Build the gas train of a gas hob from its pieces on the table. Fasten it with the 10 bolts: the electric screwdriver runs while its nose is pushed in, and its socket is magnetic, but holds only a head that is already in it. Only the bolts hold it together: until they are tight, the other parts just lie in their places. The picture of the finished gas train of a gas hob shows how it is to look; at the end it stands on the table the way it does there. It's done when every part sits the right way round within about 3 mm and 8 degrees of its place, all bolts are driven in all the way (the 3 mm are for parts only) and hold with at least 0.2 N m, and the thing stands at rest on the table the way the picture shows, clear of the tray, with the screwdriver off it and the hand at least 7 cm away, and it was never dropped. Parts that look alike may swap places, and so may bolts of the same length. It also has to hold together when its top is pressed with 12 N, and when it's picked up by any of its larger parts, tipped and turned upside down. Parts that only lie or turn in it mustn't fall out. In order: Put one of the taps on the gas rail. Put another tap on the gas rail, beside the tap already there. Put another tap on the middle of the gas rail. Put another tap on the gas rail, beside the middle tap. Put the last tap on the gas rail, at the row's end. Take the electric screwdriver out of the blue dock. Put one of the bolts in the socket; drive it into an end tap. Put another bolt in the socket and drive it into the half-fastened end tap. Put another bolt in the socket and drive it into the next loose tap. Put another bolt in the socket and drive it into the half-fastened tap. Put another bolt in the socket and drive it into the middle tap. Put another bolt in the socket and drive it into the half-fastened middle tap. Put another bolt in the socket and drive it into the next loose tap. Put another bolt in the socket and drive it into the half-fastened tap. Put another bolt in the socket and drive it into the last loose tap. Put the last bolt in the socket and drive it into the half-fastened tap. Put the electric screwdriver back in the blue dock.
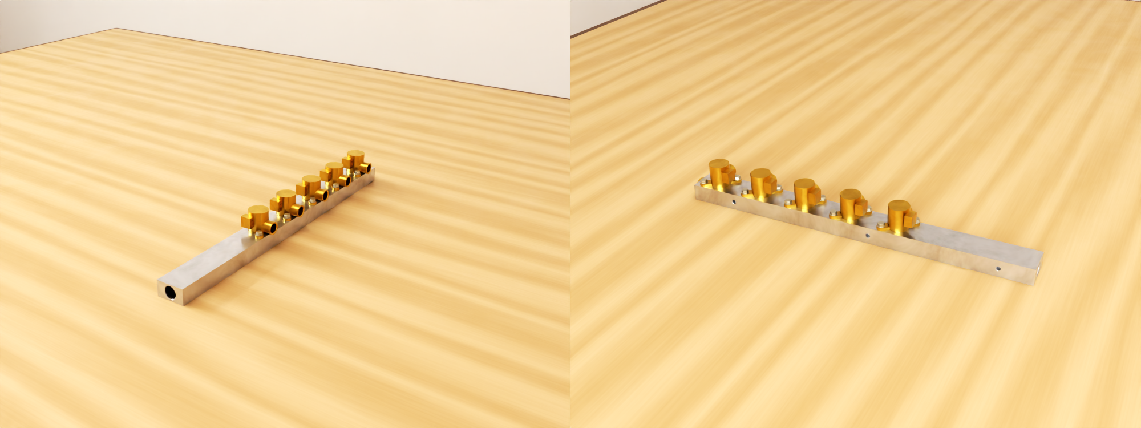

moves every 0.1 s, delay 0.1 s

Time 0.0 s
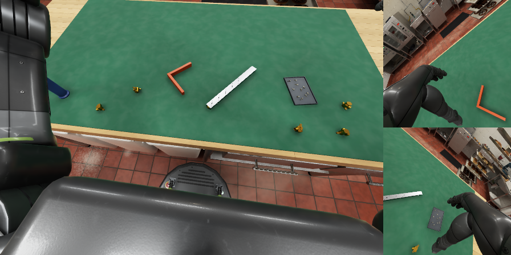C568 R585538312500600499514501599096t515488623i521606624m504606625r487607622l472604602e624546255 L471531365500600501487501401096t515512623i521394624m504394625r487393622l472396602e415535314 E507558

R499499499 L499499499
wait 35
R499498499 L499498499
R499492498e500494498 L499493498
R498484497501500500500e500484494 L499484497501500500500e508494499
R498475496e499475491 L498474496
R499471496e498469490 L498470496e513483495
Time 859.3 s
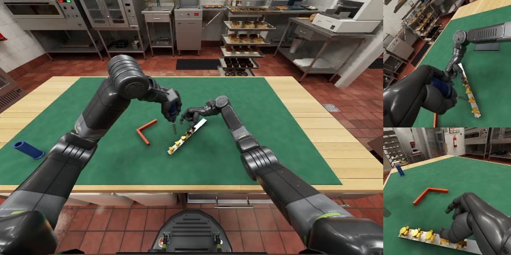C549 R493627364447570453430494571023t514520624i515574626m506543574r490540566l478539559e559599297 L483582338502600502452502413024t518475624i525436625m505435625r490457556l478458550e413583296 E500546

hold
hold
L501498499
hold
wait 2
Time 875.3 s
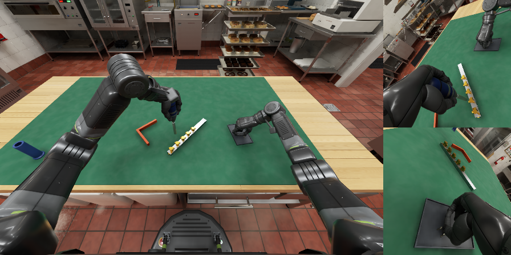C550 R566644357498600500401498513000t518542606i519551607m507544563r490541557l478541551e593596281 L479580334501600502451502413025t518475625i524436625m505435625r490457556l478458550e409581293 E500546

R504498504
R504499505
R502498506
R501498505t503516490i503486491m500500501
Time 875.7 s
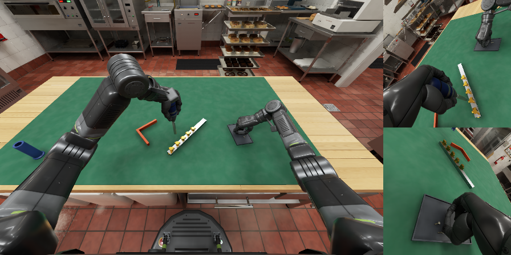C550 R568643359498600501401498513000t518542606i519551607m507545563r490543556l478541551e592594283 L479580334501600502451502413025t518475625i524436625m505435625r490457556l478458550e409581293 E500546

R500497503t502509494i502492495m500499504r500498504l501499503
R500494502t500498499i500502500m500498509r500496505
R500488501t500493501i499508501m500499506r500498508l500498505
R499484500t500493501r500499506l500499503
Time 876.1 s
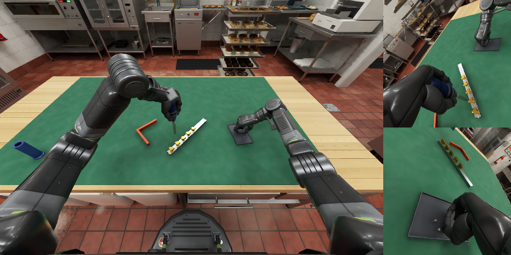C550 R569642361498600500401498513000t518541605i519553607m507543569r490540560l479540554e591592285 L479580334501600502451502413025t518475625i524436625m505435625r490457556l478458550e409581293 E500546

R499484500t500495501i499505501m500500502r500501504
R499489499r500500502l500500502 Lt499466487
Rm500500502
Rm500500502r500500501l500500502 Lt500466487
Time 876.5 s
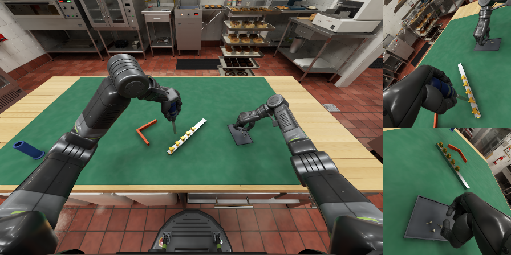C550 R568637361498600501401498513001t518535606i518559608m507543571r490540565l478539557e592592285 L479580334501600502451502413025t518475625i524436625m505435625r490457556l478458550e409581293 E500546

Rm500500502l500500502
R499498499m500500502
hold
hold
Rl501500500
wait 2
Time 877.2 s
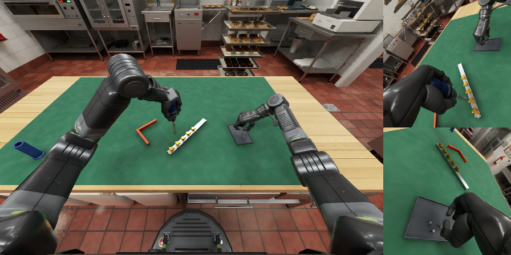C550 R568637361498600501401498513002t518535607i518559608m507543574r490540566l479539559e592592285 L479580334501600502451502413025t518475625i524436625m505435625r490457556l478458550e409581293 E500546

hold
hold
hold
hold
hold
hold
hold
Lt501466487
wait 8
R500499499t500499500i500501500
R502499497500499500500
R505499494500497500500
R508499489500495500500
R510499486500494500500 Lt502466487
R509499487500495500500
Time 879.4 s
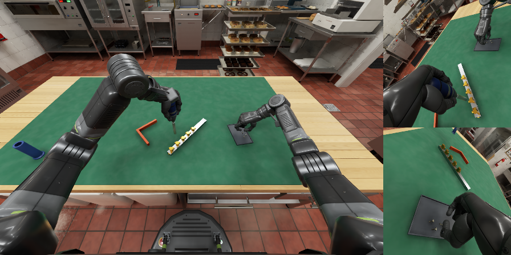C550 R571637359498600500400498509003t517534607i518560608m507543574r490540566l479539559e594592283 L479580334501600502451502413025t518475625i524436625m505435625r490457556l478458550e409581293 E500546

R506499490500496500500
Lm500516493
hold
hold
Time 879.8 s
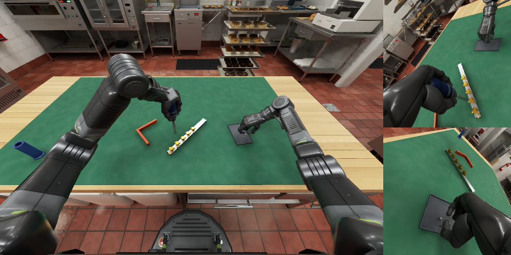C550 R573638356498600500400498504003t517534607i518560608m507543574r490540566l479539559e595592282 L479580334501600502451502413025t518475625i524436625m505435625r490457556l478458550e409581293 E500546

hold
hold
hold
hold
hold
Lt501466487
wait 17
Lt500466487
hold
hold
hold
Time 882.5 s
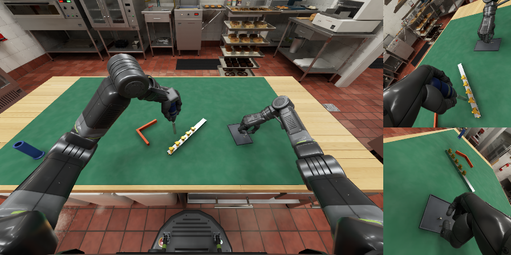C550 R573638356498600500400498504003t517534607i518560608m507543574r490540566l479539559e595592282 L479580334501600502451502413025t518475625i524436625m504435625r490457556l478458550e409581293 E500546

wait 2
R499499498
R499501498
R499503497
R498505497
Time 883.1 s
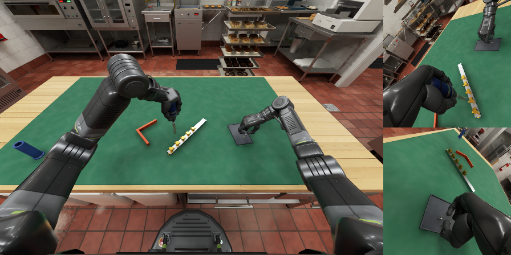C550 R573638355498600500400498504003t517534607i518560608m507543574r490540566l479539559e595592282 L479580334501600502451502413025t518475625i524436625m504435625r490457556l478458550e409581293 E500546

R498505496
R498504496
R499504496
R499504497
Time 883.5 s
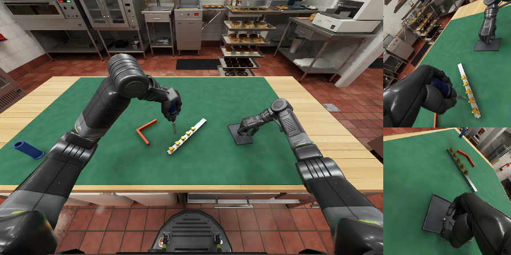C550 R573641354498600500400498504003t517534607i518560608m507543574r490540566l479539559e595594281 L479580334501600502451502413025t518475625i524436625m504435625r490457556l478458550e409581293 E500546

R499504498
R499504499
R499504499
R499504499 Lt501466486
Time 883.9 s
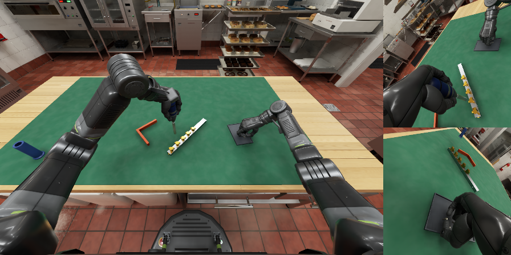C550 R572643354498600500400498504003t517534607i518560608m507543574r490540566l479539559e595595281 L479580334501600502451502413025t518475625i524436625m504435625r490457556l478458550e409581293 E500546

R499505499
R499505499
R499498499 Li497516494m501517492
Lt501466487
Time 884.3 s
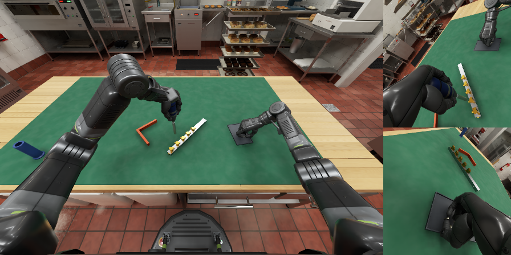C550 R572644354498600500400498504003t518534606i518560608m507543574r490540566l479539559e595595281 L479580334501600502451502413024t518475624i524435625m504435625r490457556l478458550e409581293 E500546

hold
R500499499
hold
hold
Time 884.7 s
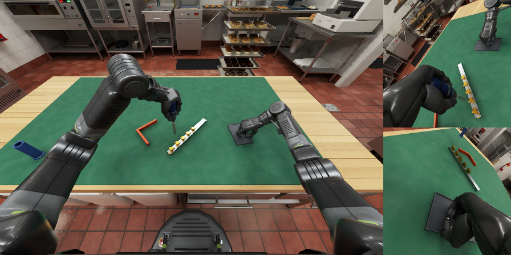C550 R572644354498600500400498504003t518534606i518560608m507543574r490540566l479539559e595595281 L479580334501600502451502413025t518475624i523436625m506435625r490457556l478458550e409581293 E500546

hold
R500501499
R500503499
R499504499
R499503499t500501500i500499500
R499502499t500502499i500498499
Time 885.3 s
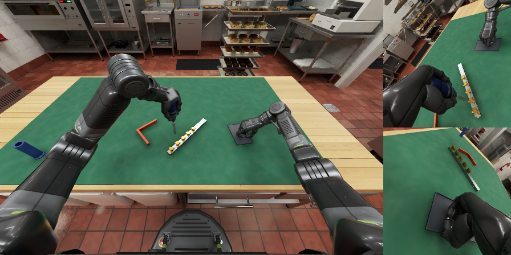C550 R572644354498600501400498504003t518534606i518560607m507543574r490540566l479539559e595595281 L480580335501600502451502413025t518475624i523436625m506435625r490457556l478458550e409581294 E500546

Rt500505498i500496498m500500497r500500497l500500498
Rt501506498i501495498
Rm500500497r500500497l500500497
Ri500497499m500500497r500500497 Li498515495
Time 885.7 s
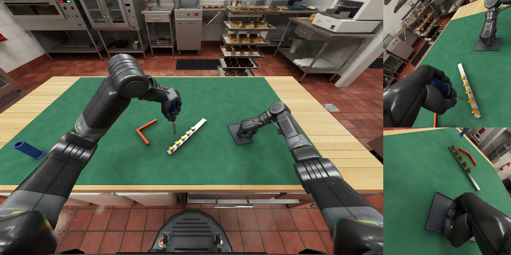C550 R572644354498600500400498504000t518538604i519556606m507543571r490540563l479539557e594595281 L479580335501600502451502413025t518475624i523436625m506435625r490457556l478458550e409581293 E500546

R499501498t500504499m500500497r500500497l501501498
Ri500497499m500500497r500500497l501501498 Lt502466487
Rt500504499m500500497r500500497l500501498
Ri501496499m500500497l500500498
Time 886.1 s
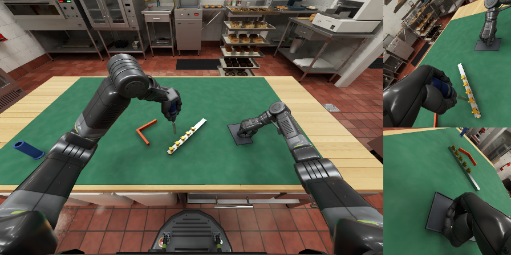C550 R572644354498600500400498504000t518538605i519556606m507543567r490540560l479540554e595595281 L479580335501600502451502413025t519475624i524436625m506435625r490457556l478458550e409581293 E500546

R499502499m500500497r500501497l500500498
Rt501505498i501496498m500500497l500500498
Rm500501498
Ri500496498r499501499l500501499
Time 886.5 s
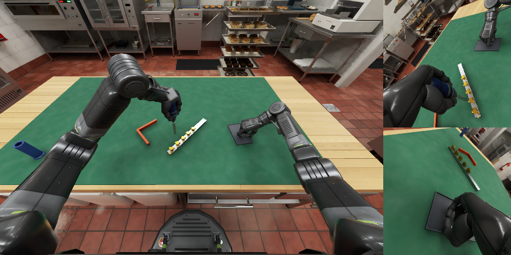C550 R573644354498600500400498504000t518539605i519555606m507544564r490541557l479541552e594595281 L479580335501600502451502413025t519475624i524436625m506435625r490457556l478458550e409581294 E500546

Rm500502499l500501499
Rr500501499e493505500
Rt500504499r500501499
Rt500502499i500498499m500499500
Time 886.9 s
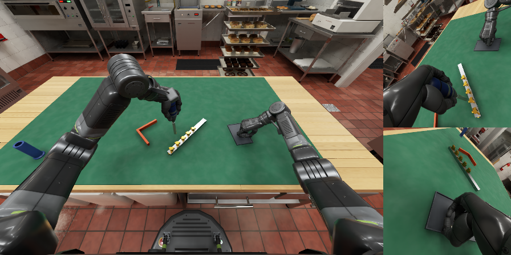C550 R572644354498600500400498504000t518539605i519555606m507545563r490542556l478542551e593596281 L479580335501600502451502413025t519475624i524436625m506435625r490457556l478458550e409581294 E500546

R499501498t500499500i500501500r500499501
R499500498r500499501
R499499499t500498500i500502500
R500496499
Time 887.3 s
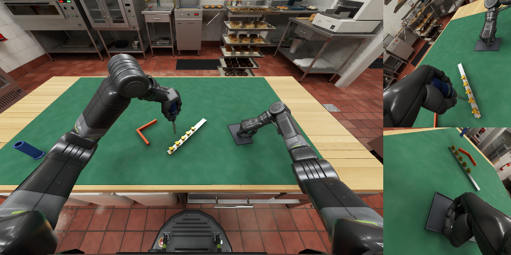C550 R572644354498600500400498504000t518538605i519556606m507544563r490541557l478542551e593596281 L479580335501600502451502413025t519475624i524436625m506435625r490457556l478458550e409581293 E500546

R500491498
R500487498m500500501l500499501
R499486498t500499501i500501501m500499506r500500503l501498503
R499489499t500498501m499500507r500499504l501498505
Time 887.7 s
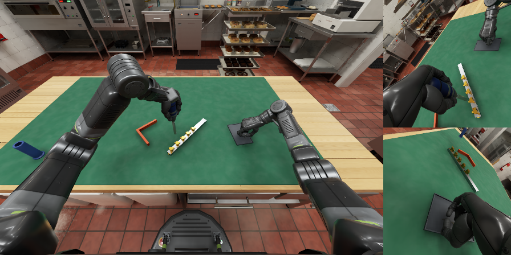C550 R572641354498600500400498504000t518536605i519557607m507544564r490541558l478540552e594596281 L479580334501600502451502413025t519475624i524436625m506435625r490457556l478458550e409581293 E500546

Rm499500506l500500504
Ri500501501m500500506r500499505l500500502
Ri499501500m500499504r500500504l500500502
Rm500500502r500500504
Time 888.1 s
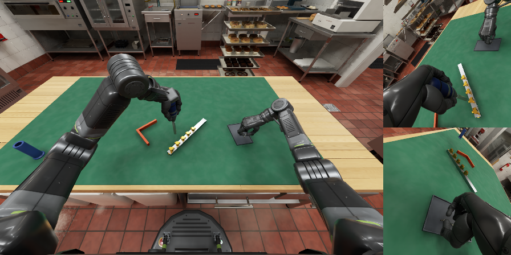C550 R572640354498600500400498504001t518535606i519559608m506543572r490540563l478540556e594595281 L479580334501600502451502413025t519475624i524436625m506435625r490457556l478458550e409581293 E500546

R499499499m500500501l500500502
Rl500500502
Rm500500501r500500501
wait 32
R500498499500502500500
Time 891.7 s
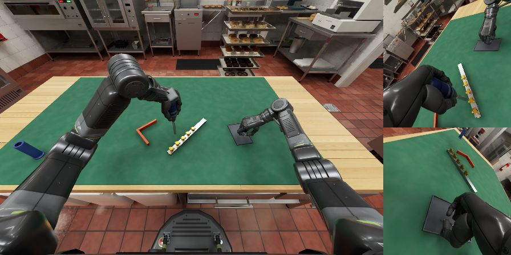C550 R572640354498600500400498504002t518535606i518559608m506543574r490540566l478540559e594595281 L479580334501600502451502413025t519475624i524436625m506435625r490457556l478458550e409581293 E500546

R500498500500505500500
R500498500500511500500 Lt501466486
R501498500500517500500
R502498499500523500500
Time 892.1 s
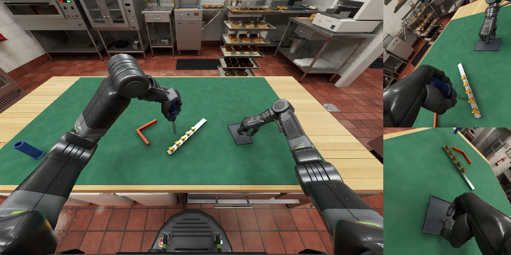C550 R573639354498600500402498518002t518535606i518559608m506543574r490540566l478540559e595598277 L479580334501600502451502413025t519475624i524436625m506435625r490457556l478458550e409581293 E500546

R503497499501529500500
R502497500501532500500
R502497500500532500500
R502497501500530500500
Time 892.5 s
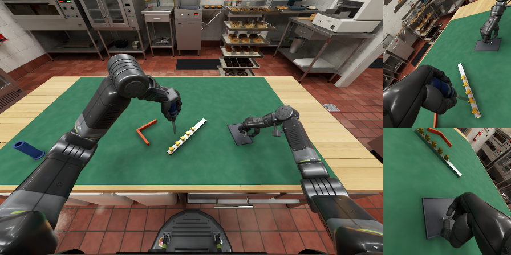C550 R574639355498600501417498556002t518535606i518559608m506543574r490540566l478540559e599604267 L479580334501600502451502413025t519475624i524435625m506435625r490457556l478458550e409581293 E500546

R501497500500527500500
R500497500500521500500
R500498500500515500500
R500499500501509500500
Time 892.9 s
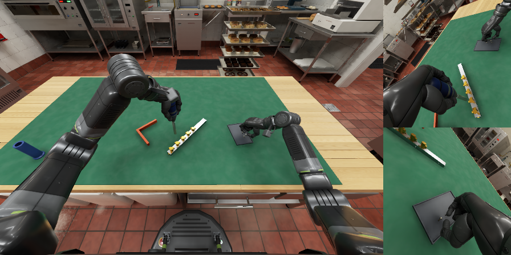C550 R574638355498600502439498579002t518535606i518559608m506543574r490540566l478540559e599607262 L479580335501600502451502413025t519475624i524435625m506435625r490457556l478458550e409581293 E500546

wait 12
Li498514495
hold
hold
hold
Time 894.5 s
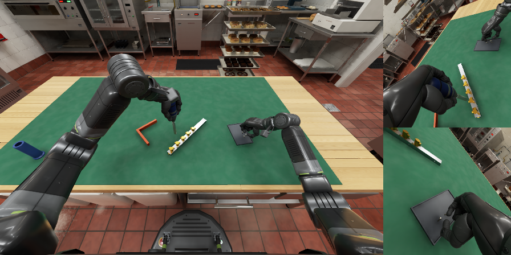C550 R574638355499600503441497581002t518535606i518559608m506543574r490540566l478540559e599608261 L479580335501600502451502413025t519475624i524435625m506435625r490457556l478458550e409581293 E500546

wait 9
R498499499t500503500i500497500
R495500497t500502499i500498499
R492502494t500506497i501494497m500500498r500500497l501500498
R490505493t501511494i502489494m500500497 Lt501466487
R490508493t502516491i503486491m500500497r500500497l501500497
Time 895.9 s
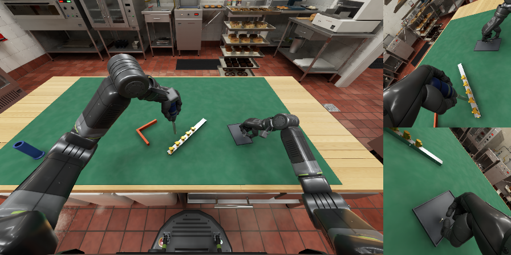C550 R572639354499600503441497581000t518539604i519555606m506543573r490540565l479540558e598609259 L479580335501600502451502413025t519475624i524435625m506435625r490457556l478458550e409581293 E500546

R494509496499500500500t502513493i502488493m500500497r500500497
R498509498t502514493m500500497r500500497l500500498
R502504501t502514492i502488493m500500497r500500497l500500498
R504501501t502514491i502487492m500500497r500500497l500500498
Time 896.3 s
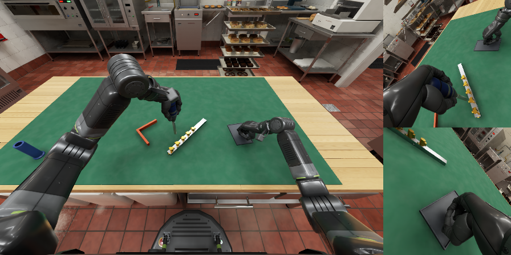C550 R571643353499600502441498581000t518542604i520552605m506543569r490540561l479540556e597610259 L479580335501600502451502413025t519475624i524435625m506435625r490457556l478458550e409581294 E500546

R506498502t502515491i502486492m500500497l500501498
R506499501t502514491r500500498l500500498
R505498500t502510494i502491495m500500501r500500501l500500501
R503496500t500501498i500499499m500500502r500500504l501498503
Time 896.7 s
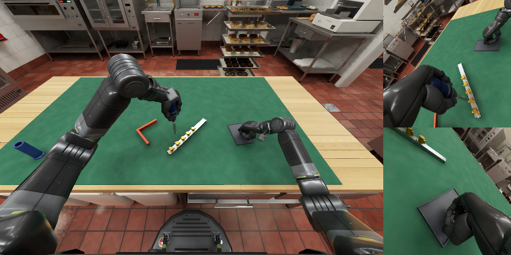C550 R573644353498600502441498581000t518542605i520552606m506543566r490540559l479540553e598610259 L479580335501600502451502413025t519475624i524435625m506435625r490457556l478458550e409581293 E500546

R501490500t500493501i499507501m500500507r500499504l500499506
R500486499t500493501r500499503
R500484499r500500502
R500486499m500500502r500500502
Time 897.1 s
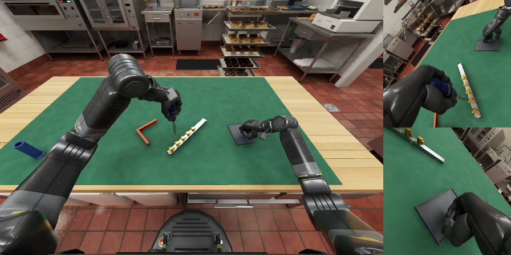C550 R574640354499600502441498581000t518536606i518558607m507543572r491539563l479539558e599608260 L479580335501600502451502413025t519475624i524435625m506435625r490457556l478458550e409581293 E500546

Rm500500502l500500501
Rr500500502
Rr500501501
Rr500501501
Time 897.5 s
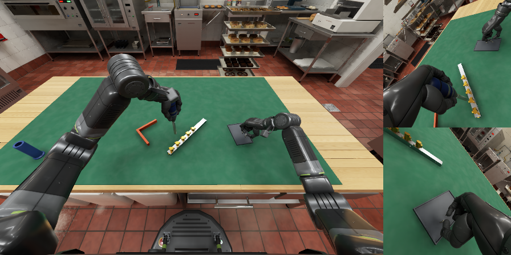C550 R574638354499600502441498581001t518535606i518559607m507543574r491539565l478539560e599608260 L479580335501600502451502413025t519475624i524435625m506435625r490457556l478458550e409581293 E500546

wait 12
R500498500500499500500
R500498500500495499500
R500498500500490499500
R501499501500483499500
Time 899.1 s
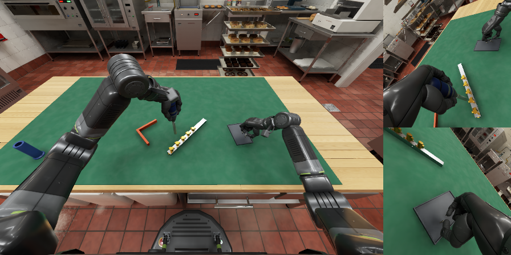C550 R574638354499600501436499577001t518535606i518559607m507543574r491540566l478539560e600607262 L479580335501600502451502413025t519475624i524435625m506435625r490457556l478458550e409581293 E500546

R501499502500477499500
R501500502499471499500
R501499502499469499500
R501499502499471499500
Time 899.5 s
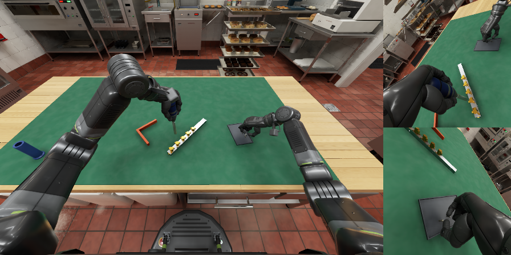C550 R575638355500600500412500548001t518535606i518559607m507543574r491540566l478539560e599601271 L479580335501600502451502413025t519475624i524435625m506435625r490457556l478458550e409581293 E500546

R500499501500476498500
R500498500500482499500
R500498499500489499500
hold
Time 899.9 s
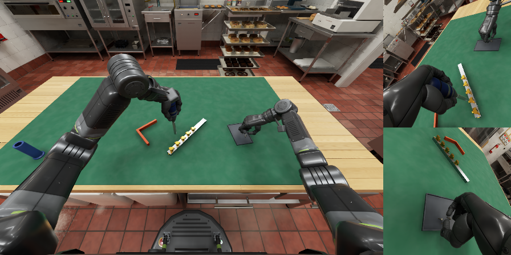C550 R575638355502600500403501523001t518535606i518559607m507543574r491540566l478539560e597596277 L479580334501600502451502413025t519475624i524435625m506435625r490457556l478458550e409581293 E500546

hold
R500498500500500500500
hold
hold
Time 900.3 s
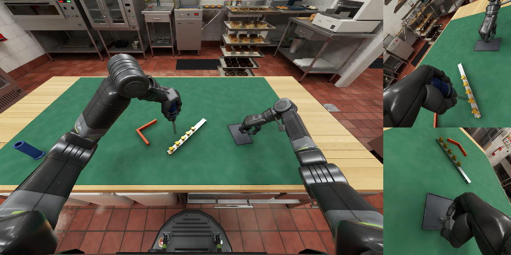C550 R575638356502600500402502522001t518535606i518559607m507543574r491540566l478539560e597596278 L479580334501600502451502413025t519475624i524435625m506435625r490457556l478458550e409581293 E500546

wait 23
R499499499
R498501498
R498503497 Li498514496
R498504496
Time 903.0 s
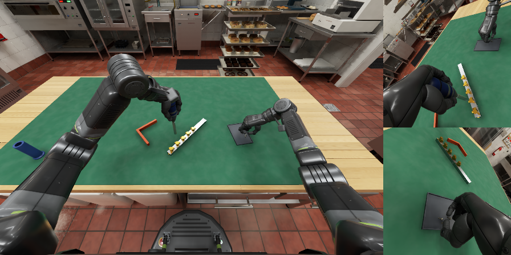C550 R575639355502600500403502522001t518535606i518559607m507543574r491540566l478539560e597597277 L479580334501600502451502413025t519475624i524435625m506435625r490457556l478458550e409581293 E500546

R498504497
R498504497
R498505497
R498505497
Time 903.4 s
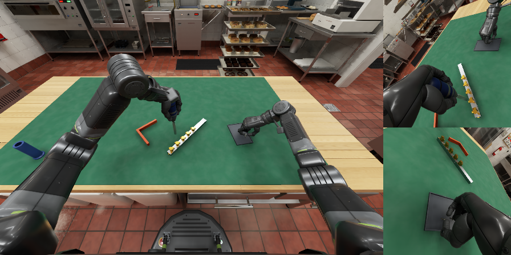C550 R574641354502600500403502522001t518535606i518559607m507543574r491540566l478539560e597598276 L479580334501600502451502413025t519475624i525435625m506435625r490457556l478458550e409581293 E500546

R498504498
R499503499
R500504499
R500504499
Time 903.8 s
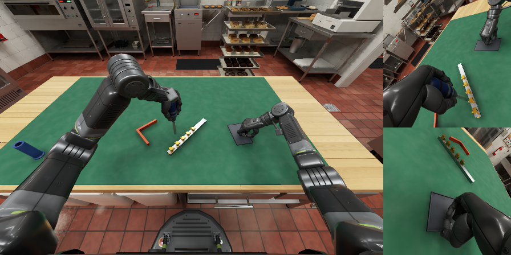C550 R574643354502600500403502522001t518535606i518559607m507543574r491540566l478539560e596598276 L479580334501600502451502413025t519475624i525435625m506435625r490457556l478458550e409581293 E500546

R499505499
R499504499
R500498499i500501501
R500498499
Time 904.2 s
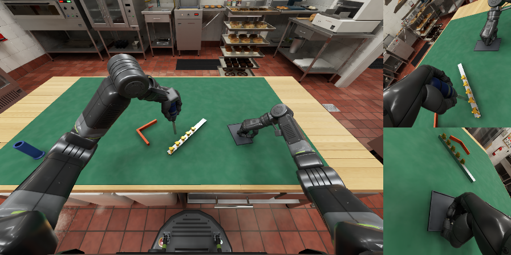C550 R574644354502600500403502522001t518535606i518559607m507543574r491540566l478539560e596599276 L479580334501600502451502413025t519475624i525435625m506435625r490457556l478458550e409581294 E500546

hold
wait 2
Ri499501501
Li497514495
R500501499
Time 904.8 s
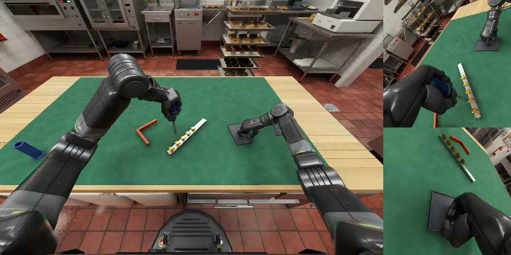C550 R574644354502600500402502522001t518535606i518559608m507543574r491540566l478539560e596598276 L479580334501600502451502413025t519475624i525435625m506435625r490457556l478458550e409581293 E500546

R499502499
Lt502466487
R500502499i500500501
Rt500503498i500498499m500500499r499500499l500500499
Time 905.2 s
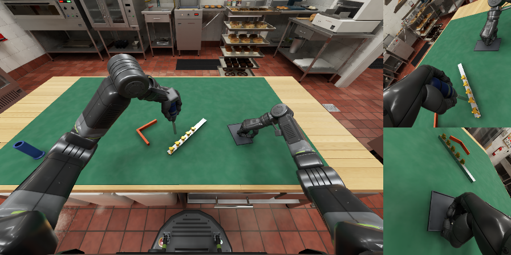C550 R574644354502600500403501522001t518535606i518559607m507543574r491540566l478539560e596599276 L479580335501600502451502413025t519475624i524435625m506435625r490457556l478458550e409581294 E500546

Rt501505497i501495498m500500497r500500497l501500497
Rt501506498
Rm500500497r500500497l501501497
R500498498i500498500m500500497r500500497l501501497
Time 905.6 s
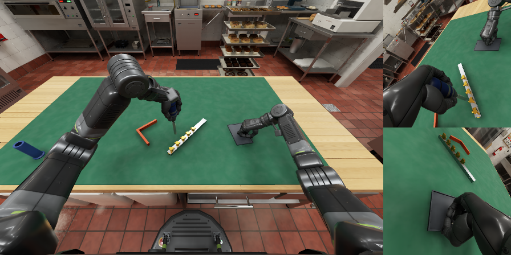C550 R574645354502600500403502522000t518540604i519555605m507543571r491540563l479539557e596599276 L480580335501600502451502413025t519475624i524435625m506435625r490457556l478458550e409581293 E500546

R500499498m500500497 Lt501466487
R499501499t500503499i501497499m500500497r500500497l500500498
R499504499m500500497r500500497l500500498
R499503499t500501500i500498500m500500497l500500498
